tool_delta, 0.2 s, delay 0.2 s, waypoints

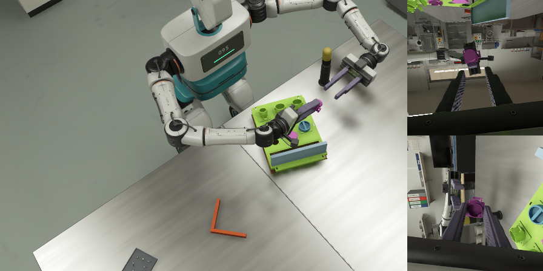R 205 1461 990, 73 30 62, -33 94 -7, 34. L 278 1441 1036, -76 -2 -65, 64 10 -76, 41. Base. Camera 1663, -12 85 52, 99 14 0

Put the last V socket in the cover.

R492528483471509504489 L478481484497521509521 B500500500
